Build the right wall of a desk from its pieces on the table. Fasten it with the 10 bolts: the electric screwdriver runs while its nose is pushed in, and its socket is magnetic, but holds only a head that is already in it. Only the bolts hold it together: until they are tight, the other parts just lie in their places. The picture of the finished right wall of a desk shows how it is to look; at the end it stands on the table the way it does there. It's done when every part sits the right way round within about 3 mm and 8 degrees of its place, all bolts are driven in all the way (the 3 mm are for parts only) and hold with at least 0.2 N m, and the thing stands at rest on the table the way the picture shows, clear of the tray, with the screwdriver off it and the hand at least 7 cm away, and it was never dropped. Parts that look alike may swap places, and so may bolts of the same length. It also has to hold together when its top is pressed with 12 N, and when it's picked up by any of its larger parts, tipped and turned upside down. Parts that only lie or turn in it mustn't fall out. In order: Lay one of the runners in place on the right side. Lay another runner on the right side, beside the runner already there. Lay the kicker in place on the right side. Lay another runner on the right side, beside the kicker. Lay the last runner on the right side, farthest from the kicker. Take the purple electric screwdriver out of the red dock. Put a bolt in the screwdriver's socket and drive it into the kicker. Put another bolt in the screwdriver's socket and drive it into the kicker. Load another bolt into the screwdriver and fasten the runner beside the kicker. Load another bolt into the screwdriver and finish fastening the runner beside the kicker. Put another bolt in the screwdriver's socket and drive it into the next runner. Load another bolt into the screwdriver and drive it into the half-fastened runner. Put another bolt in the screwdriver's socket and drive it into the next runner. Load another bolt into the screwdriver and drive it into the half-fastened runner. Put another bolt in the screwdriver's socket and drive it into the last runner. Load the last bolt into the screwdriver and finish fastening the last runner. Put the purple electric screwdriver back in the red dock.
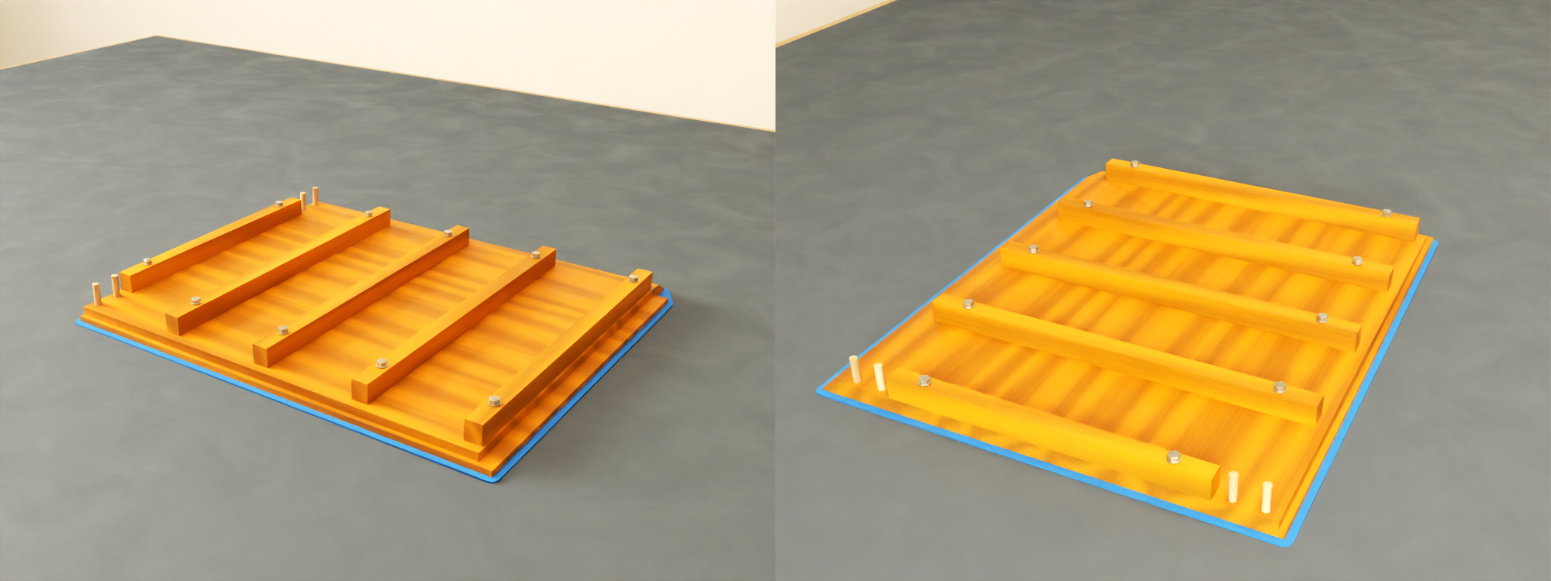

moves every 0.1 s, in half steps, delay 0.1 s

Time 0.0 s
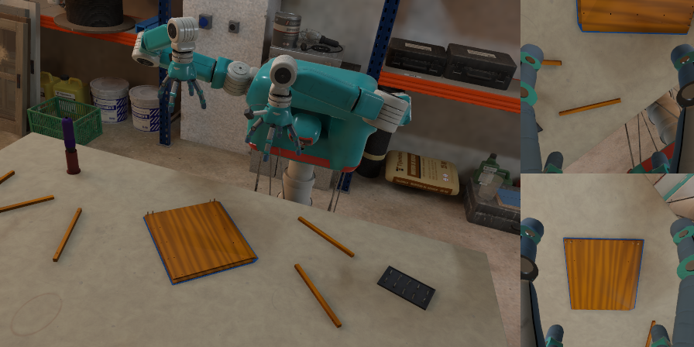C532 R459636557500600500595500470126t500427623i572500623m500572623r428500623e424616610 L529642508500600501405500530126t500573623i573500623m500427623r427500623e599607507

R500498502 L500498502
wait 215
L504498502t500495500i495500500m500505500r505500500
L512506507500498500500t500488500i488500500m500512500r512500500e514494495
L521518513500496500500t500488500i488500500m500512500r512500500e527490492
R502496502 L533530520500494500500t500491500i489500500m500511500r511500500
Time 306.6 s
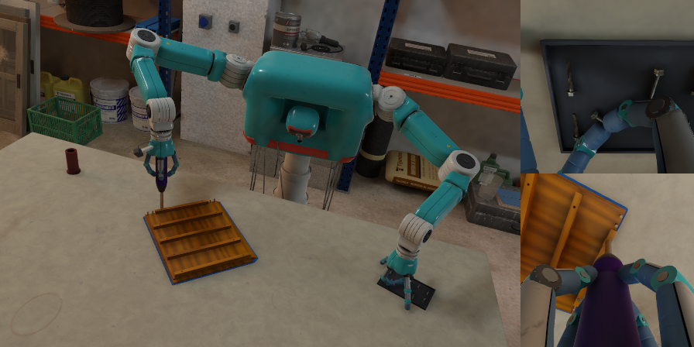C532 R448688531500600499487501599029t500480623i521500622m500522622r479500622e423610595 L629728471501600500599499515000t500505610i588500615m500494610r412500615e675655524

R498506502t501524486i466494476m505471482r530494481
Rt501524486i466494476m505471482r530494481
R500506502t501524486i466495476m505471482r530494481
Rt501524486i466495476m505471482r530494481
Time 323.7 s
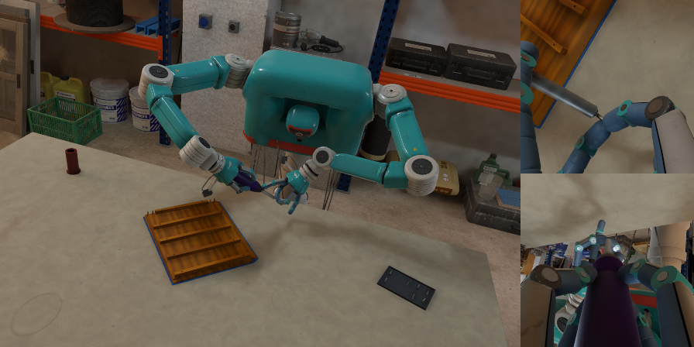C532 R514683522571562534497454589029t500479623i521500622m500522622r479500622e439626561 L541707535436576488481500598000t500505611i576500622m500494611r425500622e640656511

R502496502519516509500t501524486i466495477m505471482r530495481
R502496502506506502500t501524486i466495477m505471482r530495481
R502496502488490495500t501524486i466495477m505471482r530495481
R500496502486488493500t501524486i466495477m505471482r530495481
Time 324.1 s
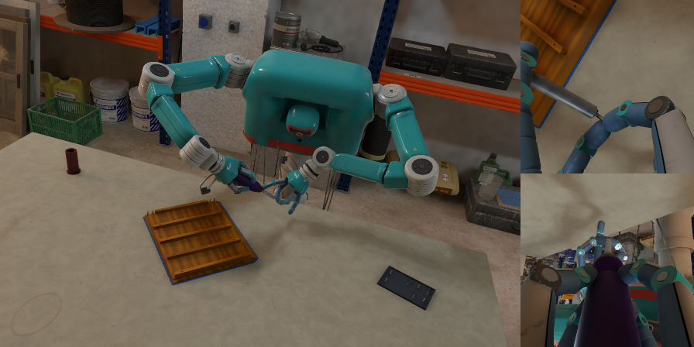C532 R515683522571562534501451587029t500480623i521500622m500522622r479500622e439625561 L541707535436576488481500598000t500505611i576500622m500494611r425500622e640656511

R500496502494494496500t501524486i466495477m505471482r530495481
Rt501524486i466495477m505471482r530495481
Rt501524486i466495477m505471482r530495481
Rt501524486i466495477m505471482r530495481
Rt501524486i466495477m505471482r530495481
Rt501524486i466495477m505471482r530495481
Rt501524486i466495477m505471482r530495481
Rt501524486i466495477m505471482r530495481
Rt501524486i466495477m505471482r530495481
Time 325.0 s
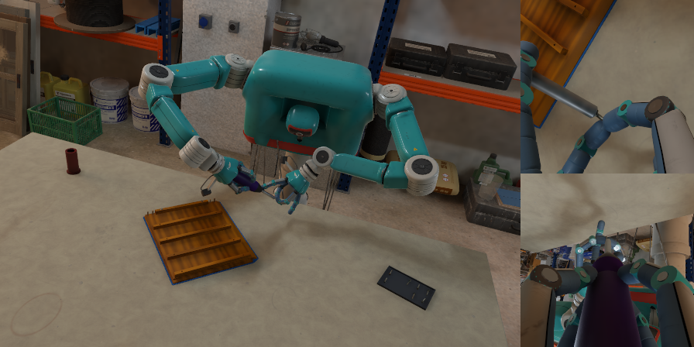C532 R514683522571561534498453588029t500479623i521500622m500522622r479500622e439626561 L541707535436576488481500598000t500505611i576500622m500494611r425500622e640656511

Rt501524486i466495477m505471482r530495481
Rt501524486i466495477m505471482r530495481
Rt501524486i466495477m505471482r530495481
Rt501524486i466495477m505471482r530495481
Rt501524486i466495477m505471482r530495481
Rt501524486i466495477m505471482r530495481
Rt501524486i466495477m505471482r530495481
Rt501524486i466495477m505471482r530495481
Rt501524486i466495477m505471482r530495481
Rt501524486i466495477m505471482r530495481
Rt501524486i466495477m505471482r530495481
Rt501524486i466495477m505471482r530495481
Rt501524486i466495477m505471482r530495481
Rt501524486i466495477m505471482r530495481
Rt501524486i466495477m505471482r530495481
Rt501524486i466495477m505471482r530495481
Rt501524486i466495477m505471482r530495481
Rt501524486i466495477m505471482r530495481 Lm500508493
Rt501524486i466495477m505471482r530495481
Rt501524486i466495477m505471483r530495481
Rt501524486i466495477m505471483r530495481
Rt501524486i466496477m506471482r530495481
Rt501524486i466496477m506471482r530495481
Rt501524486i466496477m506471482r530495481
Rt501524486i466496477m506471482r530495481
Rt501524486i466496477m506471482r530495481
Rt501524486i466496477m506471483r530495482
Rt501524486i466496477m506471483r530495482
Rt501524486i466496477m506471483r530495482
Rt501524485i466496476m506471482r530495481
Rt501524485i466496476m506471482r530495481
Rt501524486i466496477m506471482r530495481 L500498502t500497498m500506495
Rt501524486i466496477m506471482r530495481 Lt500499499m500502498
Rt501523486i466496477m506471482r530495481 Lt500501500m500499500
R502494502t501523486i466496477m506471482r530495481 Lt500502500m500498500
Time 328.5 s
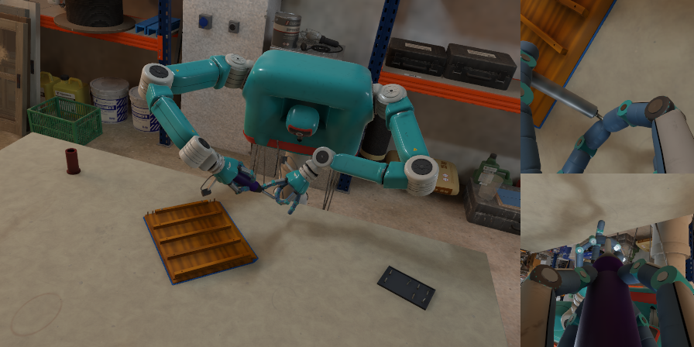C532 R514683522571561534498453588029t500480623i521500622m500522622r479500622e439626561 L541707535436576488481500598000t500505611i576500622m500494611r425500622e640656511

Rt501524486i466496477m506471482r530495481 Lt500504500m500496500
Rt501524485i466496477m506471482r530495481 Lt500505500m500495500
Rt501524486i466496477m506471482r530495481 Lt500506500i510500495m500495500r490500495
Rt501524486i466496477m506471482r530495481 Lt500505500i514500492r487500493
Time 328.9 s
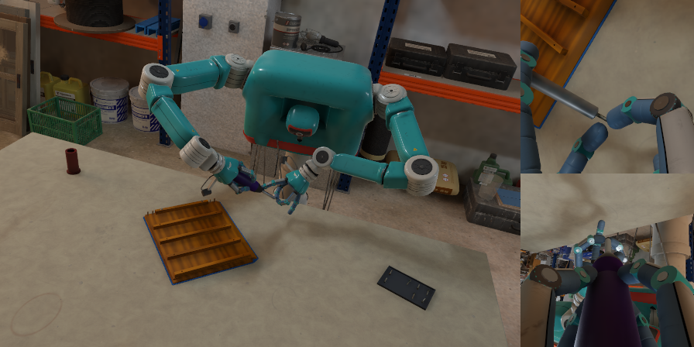C532 R515683522571562534498453588029t500480622i521500622m500522622r479500622e439626561 L541707535436576488481500598008t500511611i578500621m500489611r423500621e640656511

Rt501524485i466496477m506471482r530495481 Lt500502500i514500492r487500492
Rt501524485i466496476m506471482r530495481 Li511500493r491500494
Rt501524486i466496477m506471482r530495481 Li509500493r492500494
Rt501524486i466496477m506471482r530495481 Li507500494r493500495
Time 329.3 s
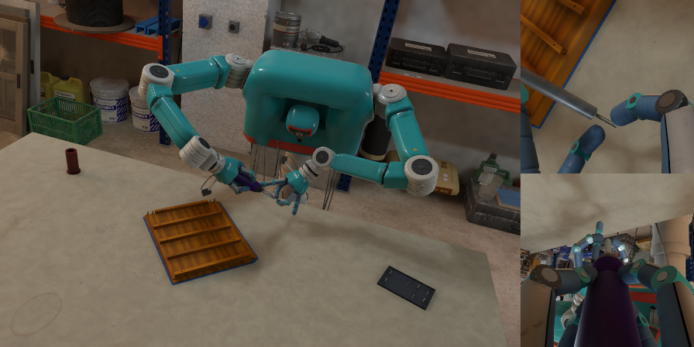C532 R515683522571561534498453588029t500480622i521500622m500522622r479500622e439626561 L541707535436576488481500598012t500513611i593500612m500488611r408500613e640656511

Rt501524486i466496477m506471482r530495481 Li506500494
R498492500t501524486i466496477m506471482r530495481 Li503500497
R492486498t501524486i466496477m506471482r530495481 Li501500499r498500498
R483478491t501524486i466496477m506471482r530495481
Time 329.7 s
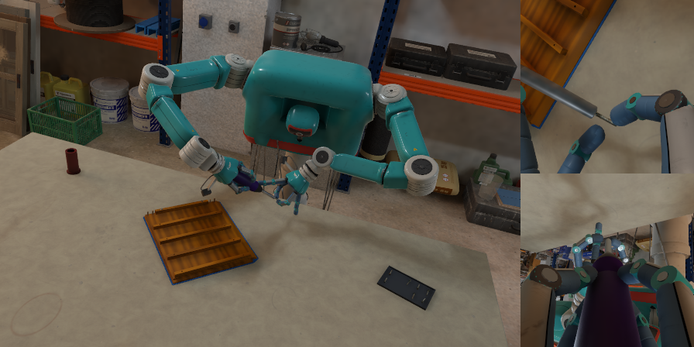C532 R514682522571561534498453588029t500480622i521500622m500522622r479500622e439626561 L541707535436576488481500598012t500513611i595500609m500488611r406500610e640656511

R475472482t501524486i466496477m506471482r530495481 Lr497500498
R472470466498500500500t501524486i466496477m506471482r530495481
R469474454496500504500t501524486i466496477m506471482r530495481 Lr498500498
R450478461489496513500t501524485i466496477m506471482r530495481 L504500502
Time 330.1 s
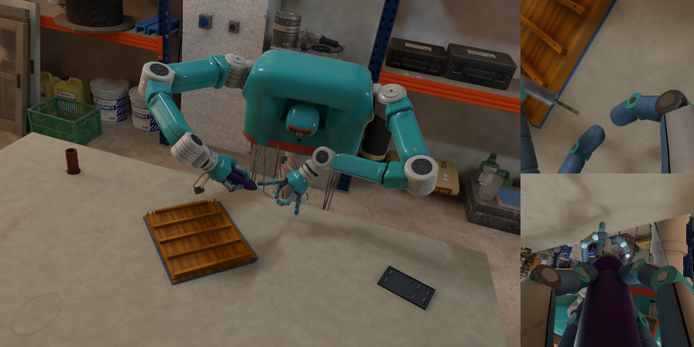C532 R508678515570563534499454589029t500480622i521500622m500522622r479500622e440624560 L541707535436576488481500598012t500513611i595500609m500488611r404500609e640656511

R429482478481492523500t501524486i466496477m506471482r530495481 L508502502i501500499
R410486492474490530500t501524486i466496477m506471482r530495481 L524506505504494500500t500498499i500500499m500504498r502500501
R402490502472488536500t501524486i466496477m506471482r530495481 L540506504512486499500t500495497i497500502m500507496r505500504
R402490504472488538500t501524485i466496477m506471482r530495481e478454539 L553484483528468498500i495500504m500507496r505500504
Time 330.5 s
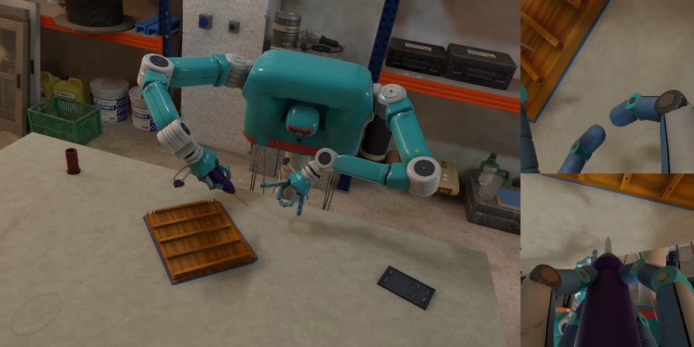C532 R489676511553581525500470595029t500480622i521500622m500522622r479500622e437617565 L546709535437577488476496597007t500511610i593500612m500491609r406500610e645658513

R400490504472486538500t501524485i466496477m506471482r530495481 L558462462542450497500t500496498i495500504m500505497r505500504
R399490506474486538500t501524485i466496477m506471482r530495481 L559454456544442495500t500502502i507500494m500496503r496500497
R401490506476486539500t501524485i466496477m506471482r530495481 L555456457540442494500t500503503r495500496
R403490506476484539500t501524486i466496477m506471482r530495481 L555462455538442496500i507500494e551466511
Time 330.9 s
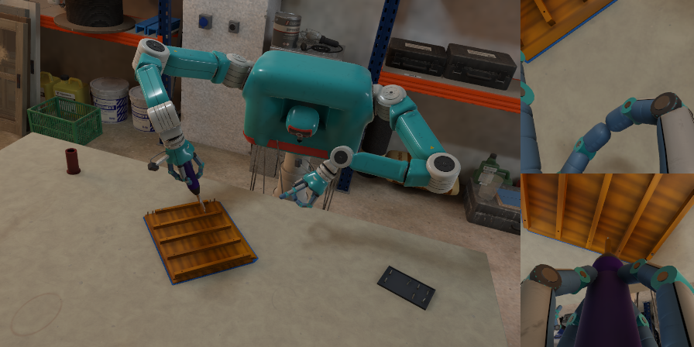C532 R467676511525596511496489599029t500480622i521500622m500522622r479500622e432609574 L559701526444582488440470574005t500510610i593500612m500491610r405500610e658652514

R409490506478484539500t501524486i466496477m506471482r530495481 L559468452538438496500
R432500506484488531500t501524485i466496476m506471482r530495481 L563474450540432496500i502500498
R456514505491494519500t501524485i466496476m506471482r530495481 L567480448542426495500i503500497
R480518503495496510500t501524485i466496476m506471482r530495481 L568484444543422493500e545472521
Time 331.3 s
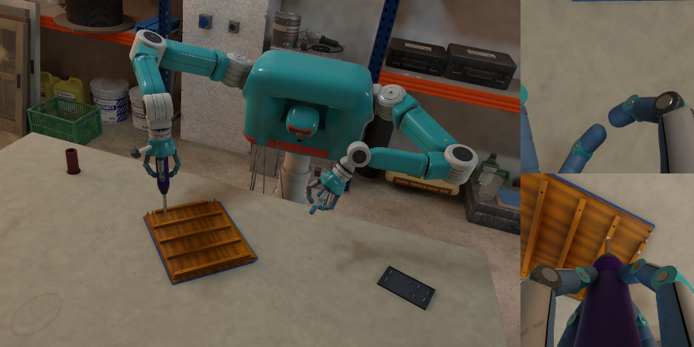C532 R450677512502600500488500599029t500480622i521500622m500522622r479500622e429607580 L573696515453587488413456524008t500511611i594500610m500489611r404500608e670646518

R494514502t501524485i466496476m506470482r530495481 L566488440542422495500
R502508500t501524485i466496476m506470482r530495481 L568492440542420495500
R502504502t501524486i466496476m506470482r530495481 L572496440541420492500i502500498
Rt501524486i465496476m506470482r530495481 L572494440537420492500
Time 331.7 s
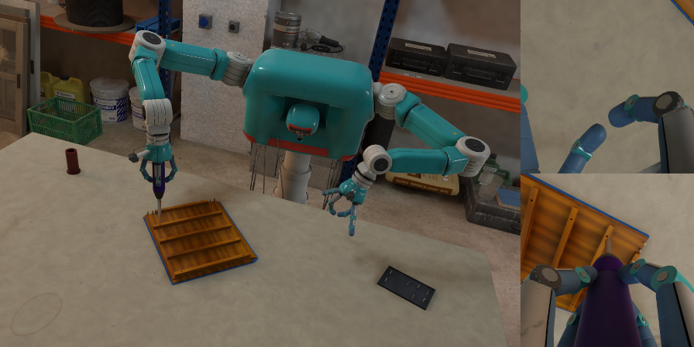C532 R450681512501600500487501599029t500480622i521500622m500522622r479500622e429607579 L588695502463593492417463457008t500511611i594500610m500489611r404500608e678641523

Rt501524486i465496476m506470482r530495481 L572494440533416492500
R502492502t501524485i466496476m506470482r530495481 L572498442527414492500e517480509
Rt501524485i466496476m506470482r530495481e502498500 L570502444523414491500
Rt501524485i466496476m506470482r530495481 L566506444521416491500
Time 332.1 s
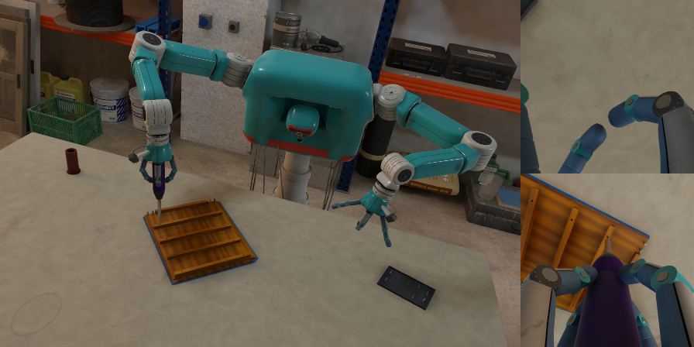C532 R450681512501600500487500599029t500480622i521500622m500522622r479500622e429608579 L603695489474596492460482410008t500511611i594500611m500489611r404500608e682637525

Rt501524485i465496476m506470482r530496481 L566508442519416489500
Rt501524486i465496476m506470482r530496481 L565514446519416489500
Rt501524485i466496476m506470482r530496481 L563514446519418491500
Rt501524486i466496477m506470482r530496481 L563518450517422491500
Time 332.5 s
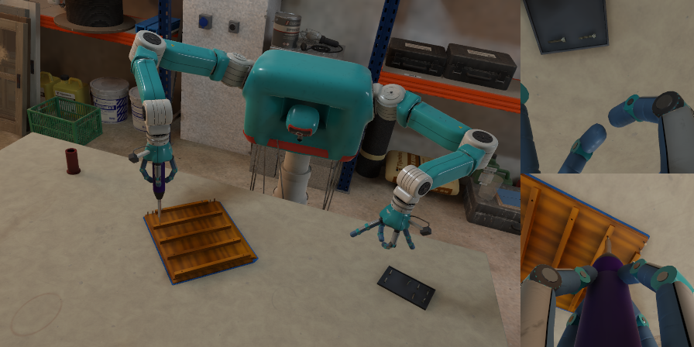C532 R450681512501600499487501599029t500480622i521500622m500522622r479500622e429607579 L618699477485599494521497402008t500511611i594500611m500489611r404500608e682637525

Rt501524485i466496476m506470482r530496481 L561522454513426491500
Rt501524486i465496476m506470482r530496481 L553528457509432491500
Rt501524486i465496476m506470482r530496481 L549534459509436491500
Rt501524485i466496476m506470482r530496481 L551538457505434490500
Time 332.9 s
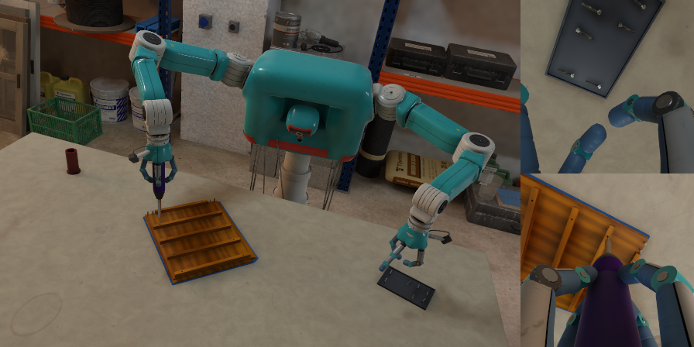C532 R450680512501600499487501599029t500480622i521500622m500522622r479500622e429607579 L630705467495600498567502426008t500511611i594500611m500489611r404500608e679640523

Rt501524485i466496476m506470482r530496481 L553544459503434490500
Rt501524485i466496476m506470482r530496481 L544548469501446490500
Rt501524486i465496476m506470482r530496481 L529548480500462492500
Rt501524486i465496476m506470482r530496481 L513538491500480496500
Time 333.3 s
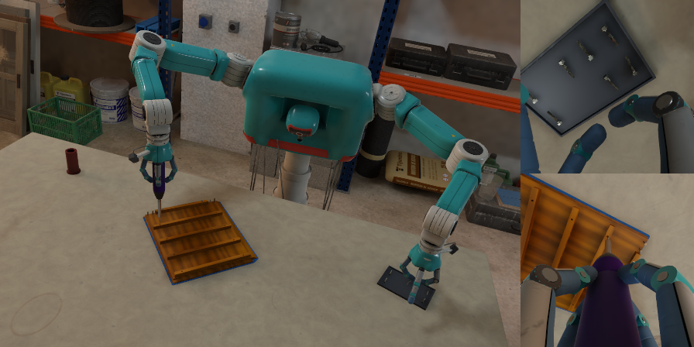C532 R450680512501600499487501599029t500480622i521500622m500522622r479500622e429607579 L639716460502600499591498459008t500511611i594500611m500489611r404500608e674645521

Rt501524486i466496477m506470482r530496481 L504524498
Rt501524486i466496477m506470482r530496481 L502510502
Rt501524486i465496476m506470482r530496481 L502502502
Rt501524486i465496476m506470482r530496481
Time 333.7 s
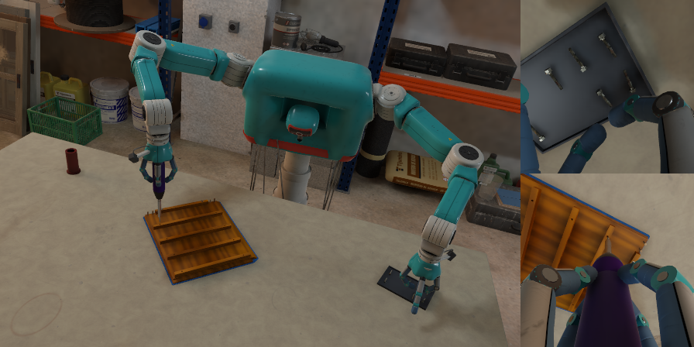C532 R450680512501600499487501599029t500480622i521500622m500522622r479500622e429607579 L640720459503600499592497461008t500511611i594500611m500489611r404500608e673647521

Rt501524485i466496476m506470482r530496481
Rt501524486i466496477m506470482r530496481
Rt501524486i466496476m506470482r530496481
Rt501524486i465496476m506470482r530496481
Rt501524486i465496476m506470482r530496481
Rt501524486i466496477m506470482r530496481
Rt501524486i466496477m506470482r530496481
Rt501524486i465496476m506470482r530496481
Rt501524486i465496476m506470482r530496481
Rt501524486i466496476m506470482r530496481
Rt501524486i466496477m506470482r530496481
Rt501524486i466496477m506470482r530496481
